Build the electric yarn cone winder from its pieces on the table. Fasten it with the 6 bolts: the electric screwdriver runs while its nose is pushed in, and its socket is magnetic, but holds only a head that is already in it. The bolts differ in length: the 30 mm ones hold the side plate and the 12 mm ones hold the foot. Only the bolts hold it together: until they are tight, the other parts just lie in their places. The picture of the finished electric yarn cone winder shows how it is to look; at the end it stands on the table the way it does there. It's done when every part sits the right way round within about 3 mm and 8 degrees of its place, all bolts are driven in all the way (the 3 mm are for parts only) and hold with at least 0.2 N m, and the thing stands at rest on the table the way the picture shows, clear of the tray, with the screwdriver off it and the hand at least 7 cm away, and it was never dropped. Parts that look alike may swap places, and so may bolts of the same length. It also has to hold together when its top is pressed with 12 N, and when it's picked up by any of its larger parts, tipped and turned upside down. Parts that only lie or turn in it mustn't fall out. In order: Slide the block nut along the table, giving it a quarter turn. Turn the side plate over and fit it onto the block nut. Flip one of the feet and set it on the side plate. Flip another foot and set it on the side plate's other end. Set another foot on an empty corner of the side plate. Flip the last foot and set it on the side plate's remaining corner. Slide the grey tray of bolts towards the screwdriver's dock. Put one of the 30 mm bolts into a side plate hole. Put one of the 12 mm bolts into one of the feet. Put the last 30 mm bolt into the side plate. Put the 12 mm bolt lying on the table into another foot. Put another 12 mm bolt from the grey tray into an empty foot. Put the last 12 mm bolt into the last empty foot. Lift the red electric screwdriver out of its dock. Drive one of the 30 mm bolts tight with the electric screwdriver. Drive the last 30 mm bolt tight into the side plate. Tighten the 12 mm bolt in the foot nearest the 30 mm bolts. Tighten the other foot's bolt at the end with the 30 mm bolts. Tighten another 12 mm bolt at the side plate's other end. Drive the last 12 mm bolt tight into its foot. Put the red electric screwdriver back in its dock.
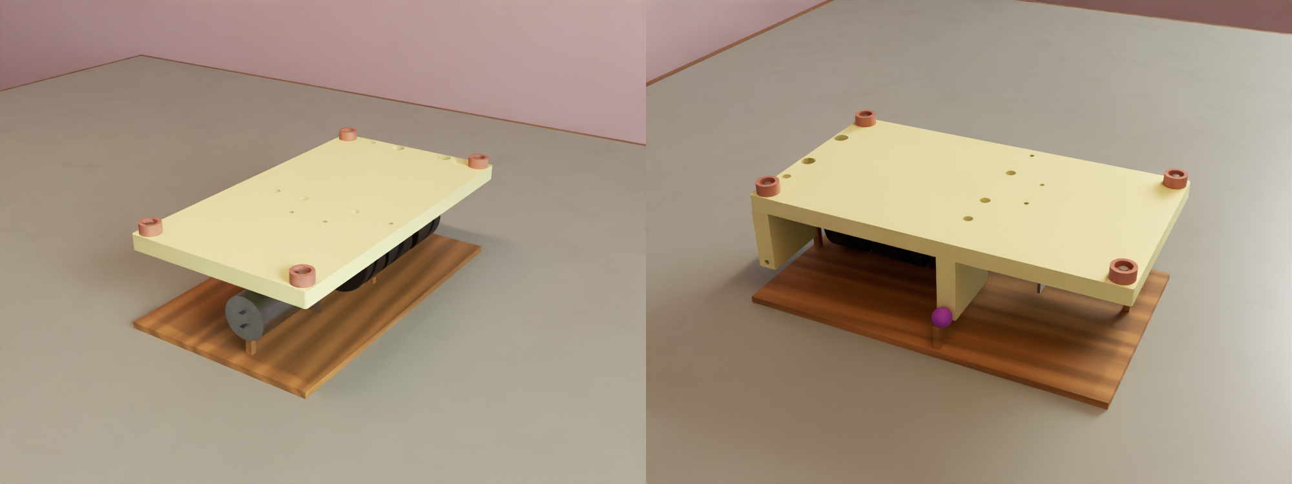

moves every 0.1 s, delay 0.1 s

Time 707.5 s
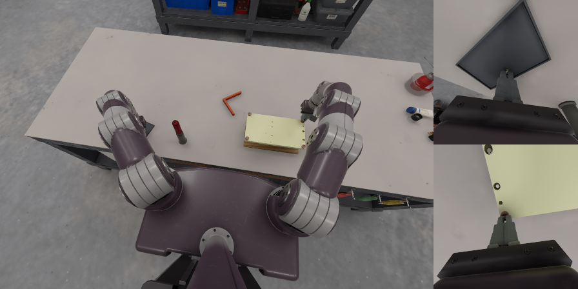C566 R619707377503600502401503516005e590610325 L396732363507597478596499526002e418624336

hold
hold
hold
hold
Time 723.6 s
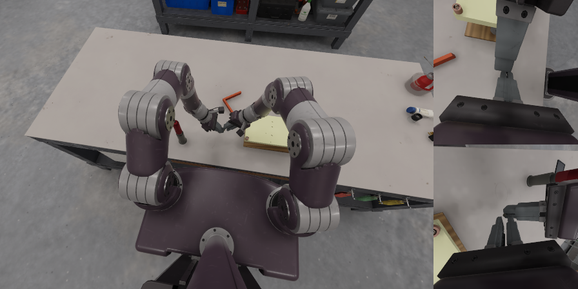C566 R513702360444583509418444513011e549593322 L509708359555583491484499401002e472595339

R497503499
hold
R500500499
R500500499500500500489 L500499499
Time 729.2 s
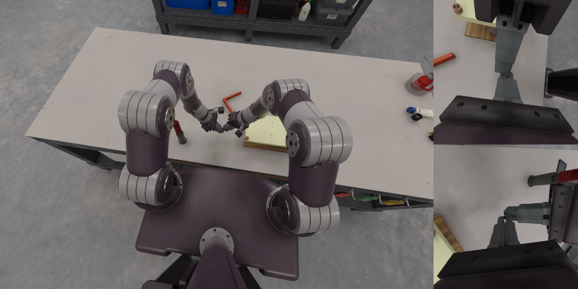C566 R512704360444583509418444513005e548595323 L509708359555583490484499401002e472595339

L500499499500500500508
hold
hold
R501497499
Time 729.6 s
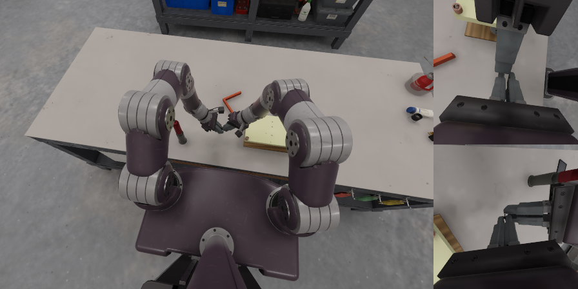C566 R512704360444583509418444513005e548595323 L508708359555583490484499401009e472595339

R505491498
R512485497
R523482495500500498500
R533484492499500496500
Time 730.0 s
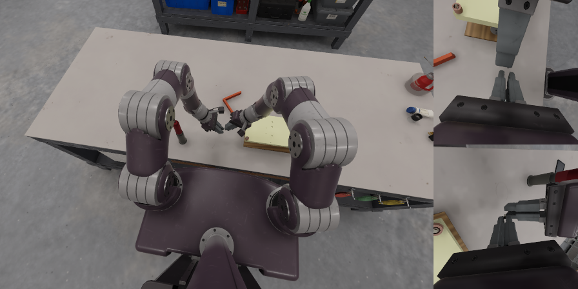C566 R516700360445583509418444513005e549592322 L509708359555583490484499401009e472595339

R543491490499500494500
R549497490498499492500
R551500490498499490500
R552500489498500490500
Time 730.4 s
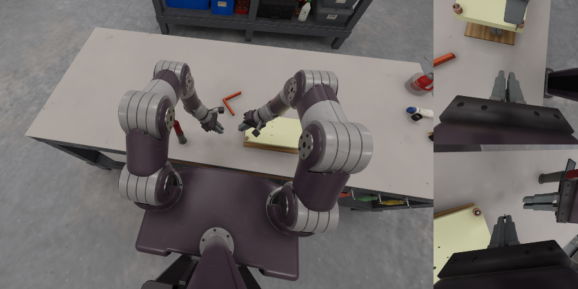C566 R534697356452587507414452513005e558585320 L508708359555583490484499401009e472595339

R551500489498500490500
R552500489498500490500
R552500488498500490500
R553499489498500489500
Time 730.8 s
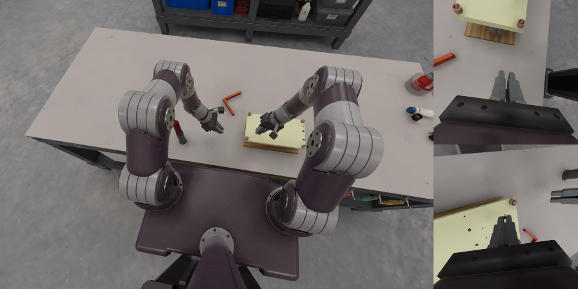C566 R556697352464593505408463515005e568581319 L508708359555583490484499401009e472595339

R552499488498500489500
R552500488498500490500
R552500488498500490500
R552500489498500490500
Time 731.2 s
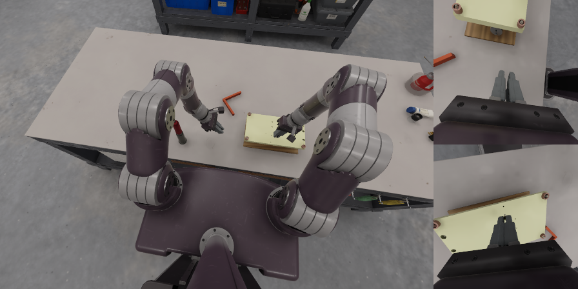C566 R580697346478598503404478515005e580579316 L508708359555583490484499401009e471595339

R552500489498500489500
R552499489498500489500
R552499489498500490500
R548501491499500491500
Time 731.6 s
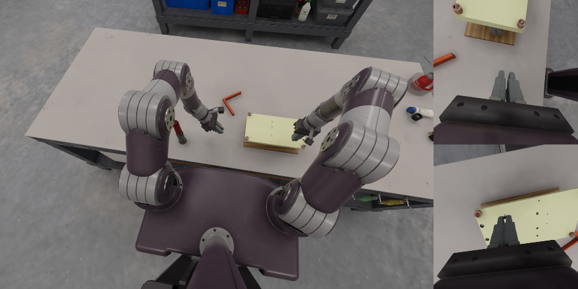C566 R602697342491600500402491516005e589579313 L508708359555583490484499401009e471595339

R536506493499500492500
R522511495
R509513497500500497500
R502512499
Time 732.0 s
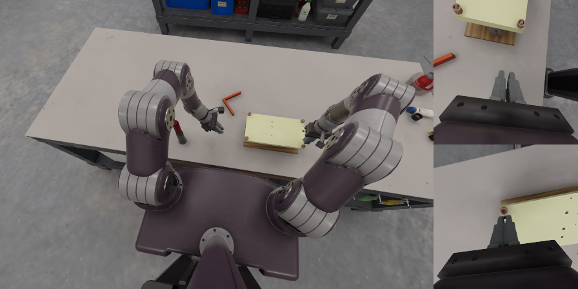C566 R612701340498600499401498516005e593582312 L508708359555583490484499401009e471595339

hold
R499501499
hold
hold
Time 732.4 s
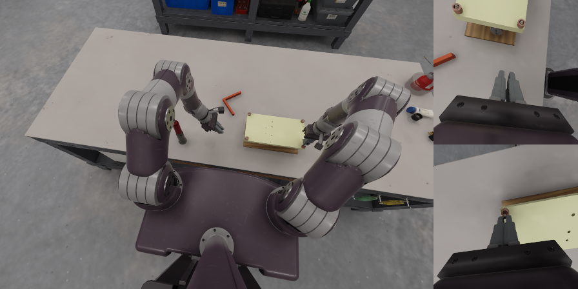C566 R612704340499600499401499516005e593585312 L508708359555583490484499401009e471595339

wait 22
R500500499
R499502499
R499503498
R499502498
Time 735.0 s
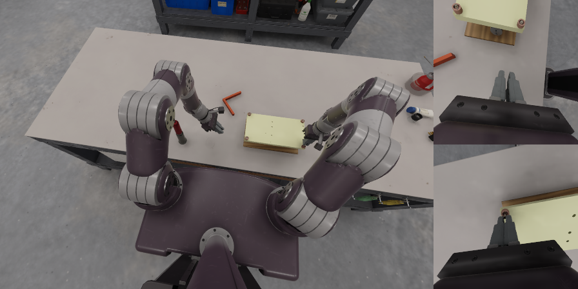C566 R612704340499600499401499516005e594585313 L508708359555583490484499401009e471595339

R499501498
R499501499
hold
R500500499
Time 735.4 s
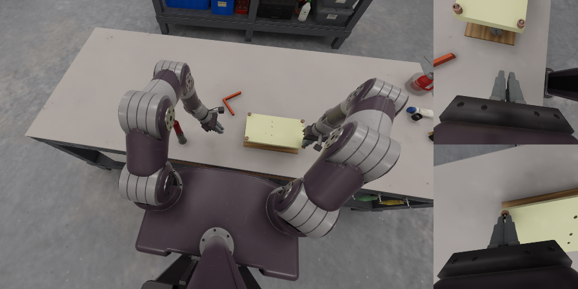C566 R612705340499600499401499516005e594586313 L508708359555583490484499401009e471595339

R500500499
R499501499
hold
R499502500
hold
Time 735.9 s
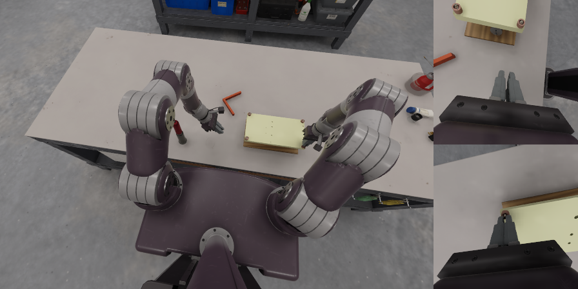C566 R613706340499600499401499516005e594587313 L508708359555583490484499401009e472595339

R500499499
hold
R499500499
hold
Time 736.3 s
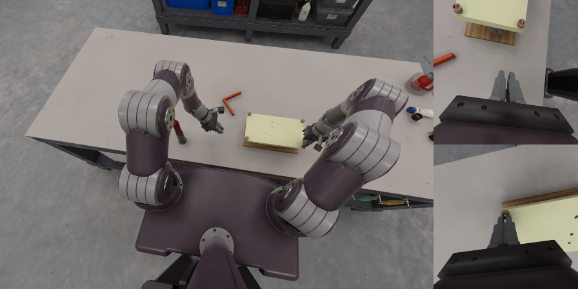C566 R613706340499600499401499516005e594586313 L508708359555583490484499401009e471595339

hold
hold
hold
hold
